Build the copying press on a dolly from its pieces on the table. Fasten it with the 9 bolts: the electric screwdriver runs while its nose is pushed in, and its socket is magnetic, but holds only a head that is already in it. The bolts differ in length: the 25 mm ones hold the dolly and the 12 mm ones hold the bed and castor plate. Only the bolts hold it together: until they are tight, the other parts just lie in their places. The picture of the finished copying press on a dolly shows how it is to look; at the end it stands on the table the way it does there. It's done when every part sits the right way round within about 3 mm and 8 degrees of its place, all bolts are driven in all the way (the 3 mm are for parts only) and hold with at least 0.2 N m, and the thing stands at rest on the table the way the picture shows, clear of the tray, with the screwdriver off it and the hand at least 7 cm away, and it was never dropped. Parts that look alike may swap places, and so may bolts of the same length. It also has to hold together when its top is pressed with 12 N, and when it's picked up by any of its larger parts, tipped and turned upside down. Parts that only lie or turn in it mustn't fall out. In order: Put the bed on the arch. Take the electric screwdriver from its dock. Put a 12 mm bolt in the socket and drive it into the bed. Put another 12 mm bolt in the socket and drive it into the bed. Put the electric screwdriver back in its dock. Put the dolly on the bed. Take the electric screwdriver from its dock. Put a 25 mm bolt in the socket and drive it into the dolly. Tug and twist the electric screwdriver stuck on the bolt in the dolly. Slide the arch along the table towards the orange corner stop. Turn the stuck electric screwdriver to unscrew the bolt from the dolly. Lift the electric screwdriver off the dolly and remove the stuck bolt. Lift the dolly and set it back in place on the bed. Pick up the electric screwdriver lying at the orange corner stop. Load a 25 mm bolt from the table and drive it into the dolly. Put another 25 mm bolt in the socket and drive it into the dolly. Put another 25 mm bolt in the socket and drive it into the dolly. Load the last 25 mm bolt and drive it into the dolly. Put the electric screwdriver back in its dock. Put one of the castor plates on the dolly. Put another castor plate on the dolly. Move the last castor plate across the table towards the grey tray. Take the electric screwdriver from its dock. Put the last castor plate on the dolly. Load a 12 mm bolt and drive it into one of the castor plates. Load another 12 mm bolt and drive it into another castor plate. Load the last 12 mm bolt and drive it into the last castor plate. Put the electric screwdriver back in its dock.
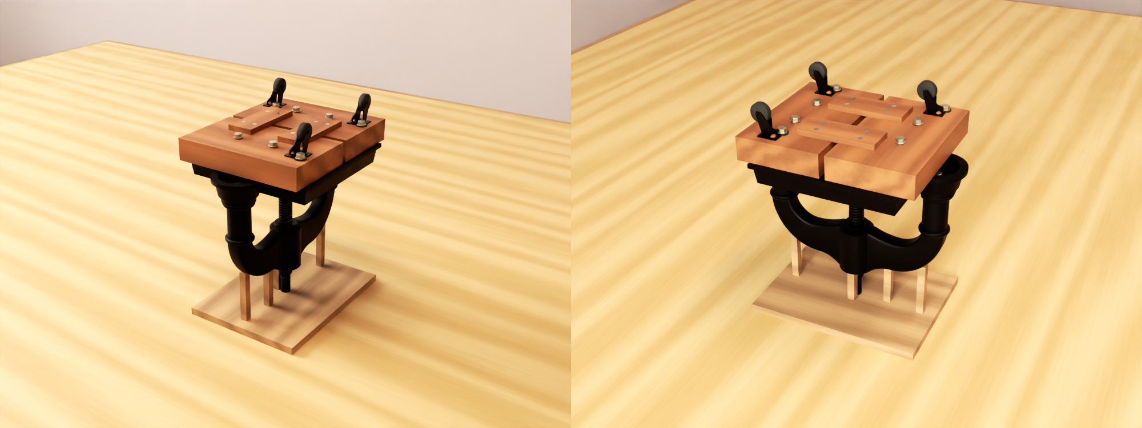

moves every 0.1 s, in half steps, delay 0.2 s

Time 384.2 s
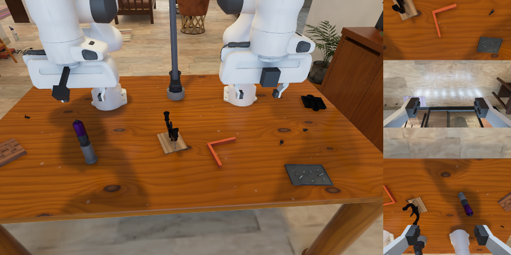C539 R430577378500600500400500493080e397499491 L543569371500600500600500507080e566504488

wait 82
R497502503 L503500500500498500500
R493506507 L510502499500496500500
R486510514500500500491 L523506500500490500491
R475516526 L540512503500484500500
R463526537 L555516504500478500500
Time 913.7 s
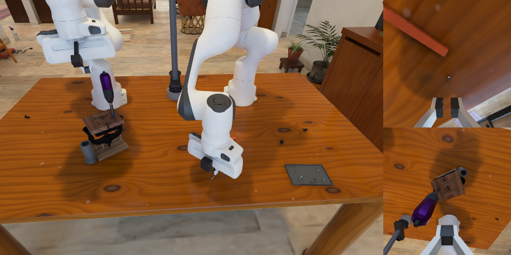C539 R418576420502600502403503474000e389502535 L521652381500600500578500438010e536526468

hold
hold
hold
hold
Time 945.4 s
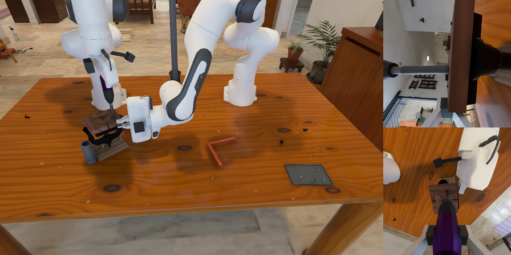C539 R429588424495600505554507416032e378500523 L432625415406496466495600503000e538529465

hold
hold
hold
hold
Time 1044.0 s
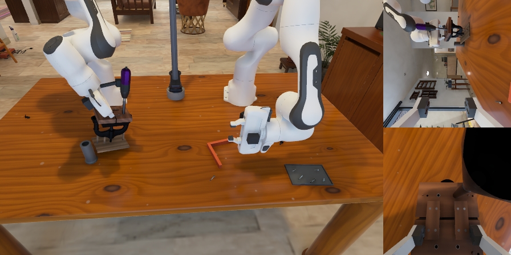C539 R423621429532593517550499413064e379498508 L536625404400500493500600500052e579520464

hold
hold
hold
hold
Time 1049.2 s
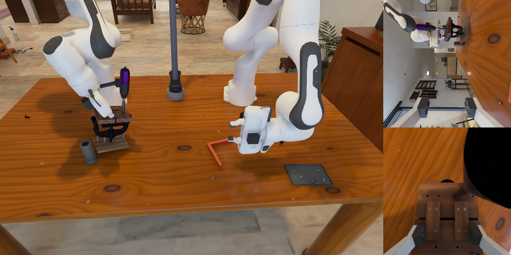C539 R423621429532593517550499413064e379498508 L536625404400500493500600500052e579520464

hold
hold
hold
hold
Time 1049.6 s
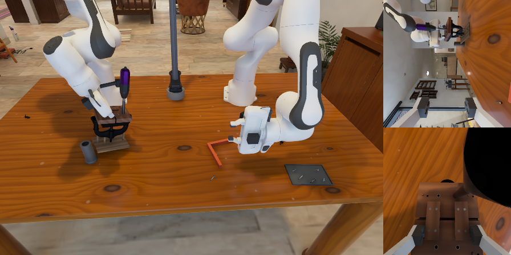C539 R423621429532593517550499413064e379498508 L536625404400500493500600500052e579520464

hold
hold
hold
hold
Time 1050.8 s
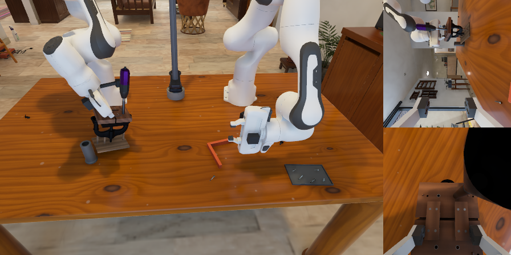C539 R423621429532593517550499413064e379498508 L536625404400500493500600500052e579520464

hold
hold
hold
hold
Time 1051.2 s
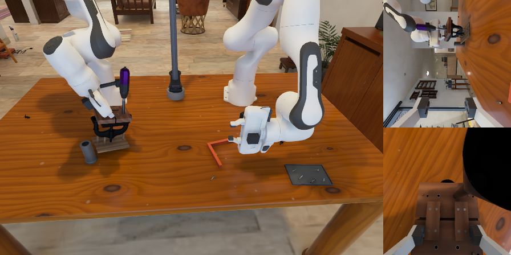C539 R423621429532593517550499413064e379498508 L536625404400500493500600500052e579520464

hold
hold
hold
hold
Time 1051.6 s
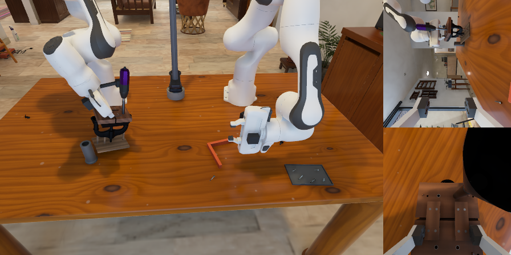C539 R423621429532593517550499413064e379498508 L536625404400500493500600500052e579520464

hold
hold
hold
hold
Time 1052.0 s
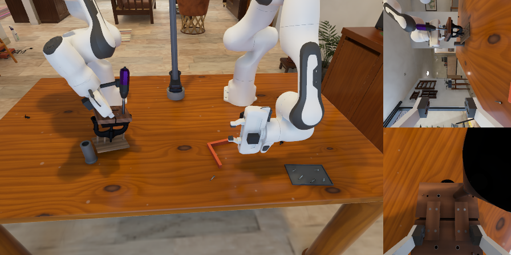C539 R423621429532593517550499413064e379498508 L536625404400500493500600500052e579520464

hold
hold
hold
hold
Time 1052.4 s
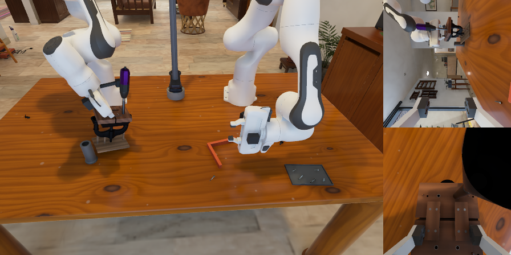C539 R423621429532593517550499413064e379498508 L536625404400500493500600500052e579520464

hold
hold
hold
hold
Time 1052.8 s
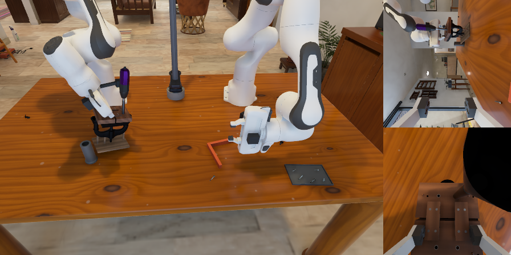C539 R423621429532593517550499413064e379498508 L536625404400500493500600500052e579520464

hold
hold
hold
hold
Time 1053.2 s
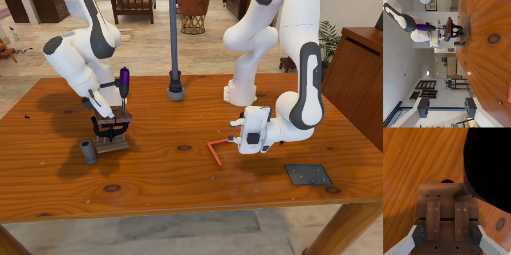C539 R423621429532593517550499413064e379498508 L536625404400500493500600500052e579520464

R506522514
R506520514
R506518511
R504516510503498500500
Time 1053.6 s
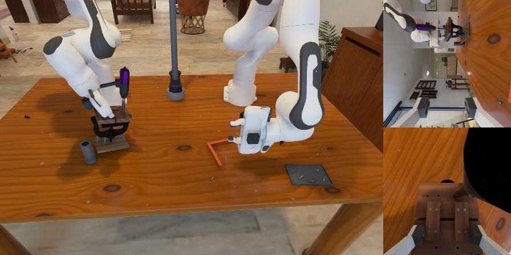C539 R423621429532593517550499413064e379498508 L536625404400500493500600500052e579520464

R503512508
R503510506
R503508503501500499500
R501504501500500500500
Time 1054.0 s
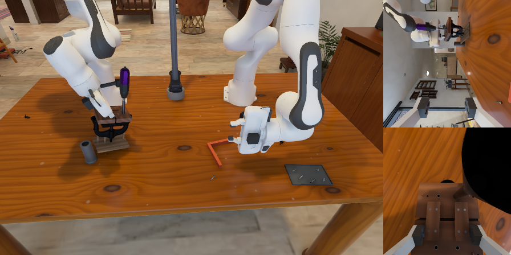C539 R423621429532593517550499413064e379498508 L536625404400500493500600500052e579520464

R500502500
R499500499
R497498497
R496498496
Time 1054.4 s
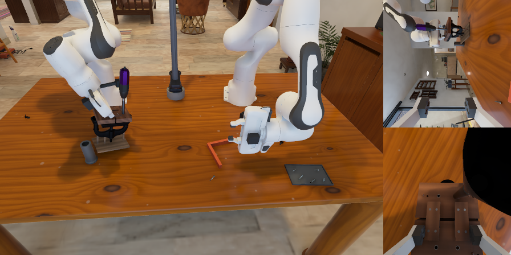C539 R423621429532593517550499413064e379498508 L536625404400500493500600500052e579520464

R493500493
R491500492
R490500493
R490500493
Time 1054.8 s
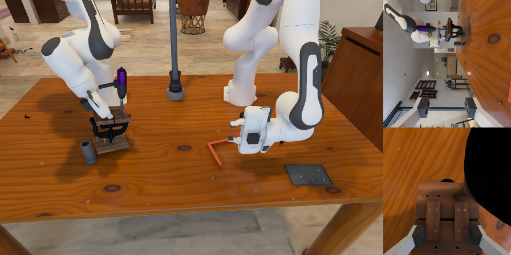C539 R421621428532593518550499413064e380498507 L536625404400500493500600500052e579520464

R490500493
R490502493
R489502492
R490502493
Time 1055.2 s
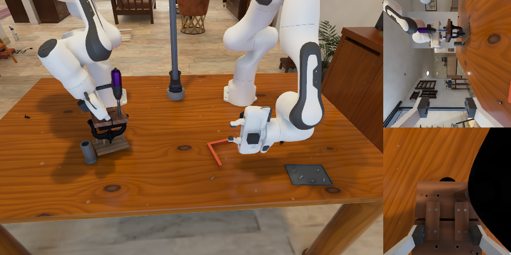C539 R419622426532593517550499413064e380498505 L536625404400500493500600500052e579520464

R491500494
R493500496
R493500496
R493500496
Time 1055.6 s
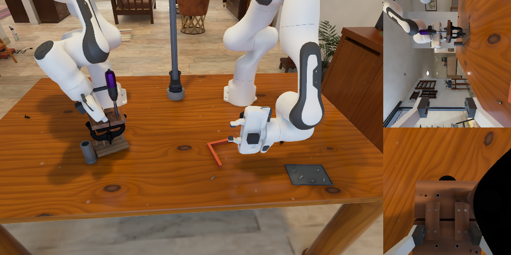C539 R417623425532593517550499413064e381498504 L536625404400500493500600500052e579520464

R493500496
R494500497
R496500499
R496500499
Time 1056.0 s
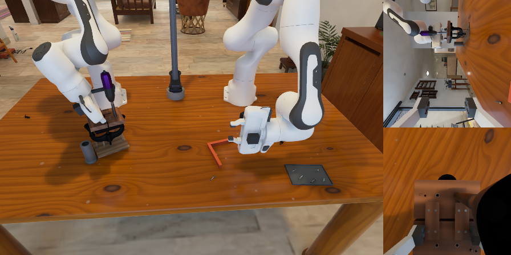C539 R416624424532593517550499413064e382498503 L536625404400500493500600500052e579520464

hold
R496500499
hold
hold
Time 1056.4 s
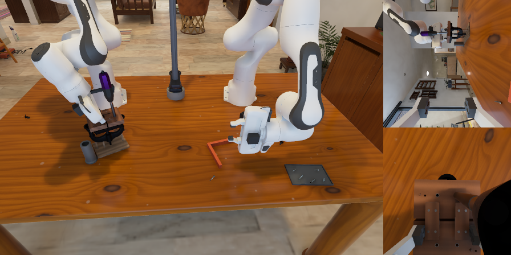C539 R415624424533593517550499413064e382498503 L536625404400500493500600500052e579520464

R497500497
hold
hold
hold
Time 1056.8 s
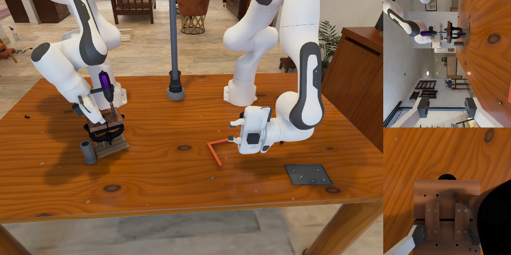C539 R415624424533593517550498413064e382498503 L536625404400500493500600500052e579520464

hold
hold
hold
hold
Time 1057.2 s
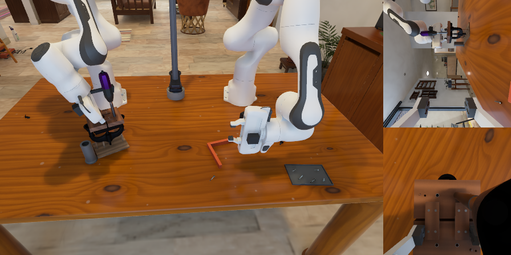C539 R415624424532593517550499413064e382498503 L536625404400500493500600500052e579520464

hold
hold
hold
hold
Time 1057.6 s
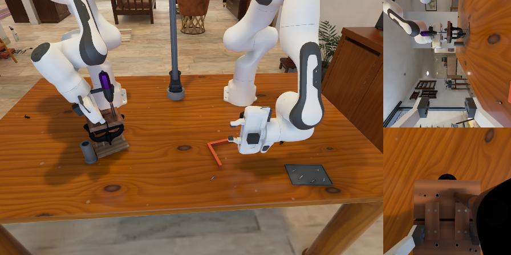C539 R415624424532593517550499413064e382498503 L536625404400500493500600500052e579520464

hold
hold
hold
hold
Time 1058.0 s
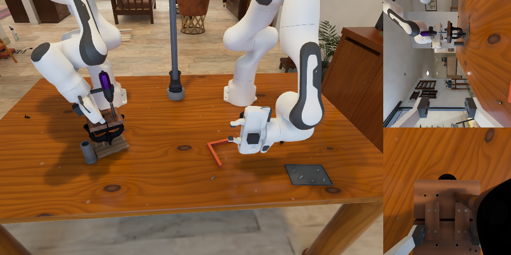C539 R415624424532593517550499413064e382498503 L536625404400500493500600500052e579520464

hold
hold
hold
hold
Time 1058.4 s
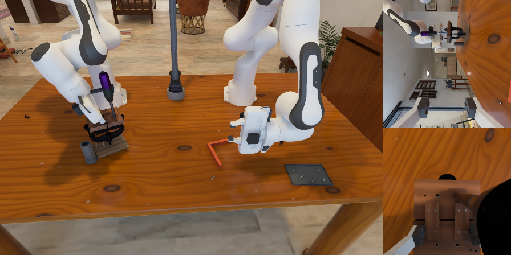C539 R415624424532593517550499413064e382498503 L536625404400500493500600500052e579520464

hold
hold
hold
hold
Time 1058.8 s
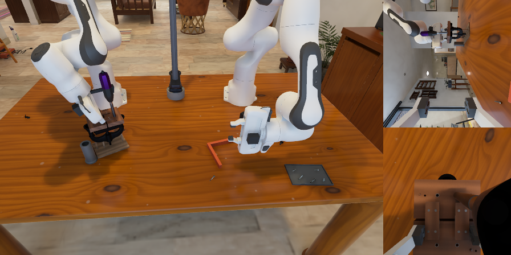C539 R415624424532593517550499413064e382498503 L536625404400500493500600500052e579520464

hold
hold
hold
hold
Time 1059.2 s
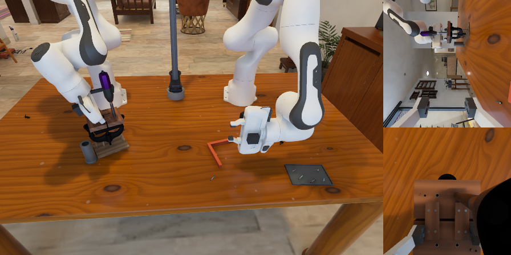C539 R415624424532593517550499413064e382498503 L536625404400500493500600500052e579520464

hold
hold
hold
hold
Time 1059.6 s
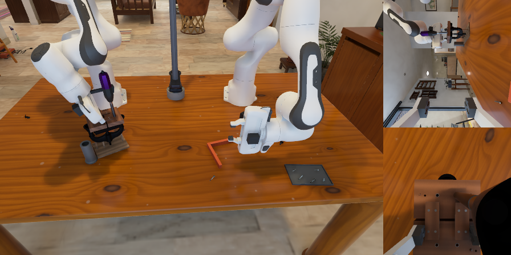C539 R415624424532593517550499413064e382498502 L536625404400500493500600500052e579520464

hold
hold
hold
hold
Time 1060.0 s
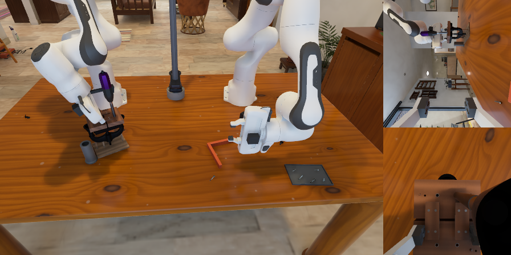C539 R415624424532593517550499413064e382498503 L536625404400500493500600500052e579520464

hold
hold
hold
hold
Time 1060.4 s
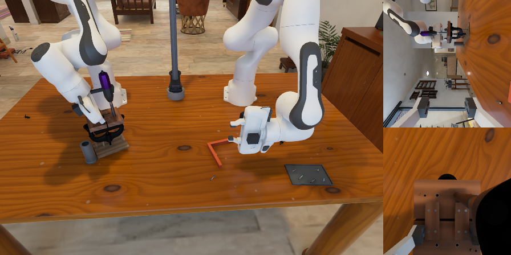C539 R415624424532593517550499413064e382498503 L536625404400500493500600500052e579520464

hold
hold
hold
hold
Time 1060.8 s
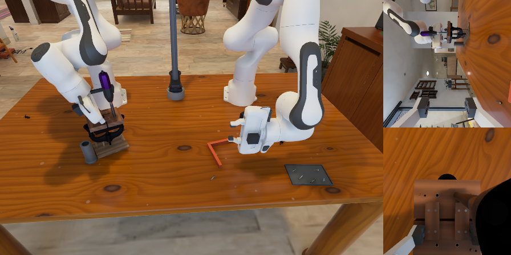C539 R415624424532593517550499413064e382498502 L536625404400500493500600500052e579520464

hold
hold
hold
hold
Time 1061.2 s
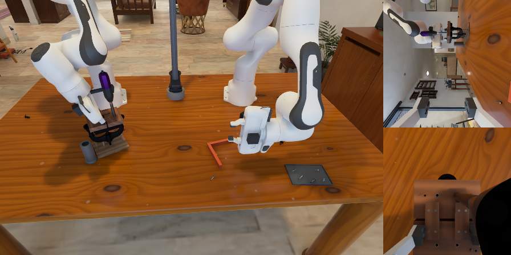C539 R415624424532593517550499413064e382498502 L536625404400500493500600500052e579520464

hold
hold
hold
hold
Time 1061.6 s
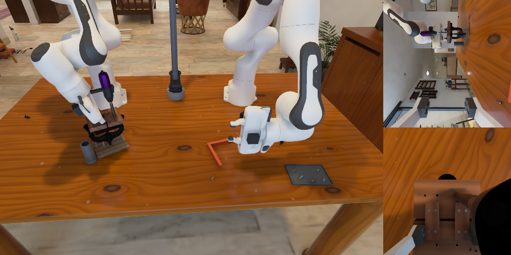C539 R415624424532593517550499413064e382498503 L536625404400500493500600500052e579520464

hold
R499504499499500501516 L499498501
L494496506504500499500
L485494510510498499484
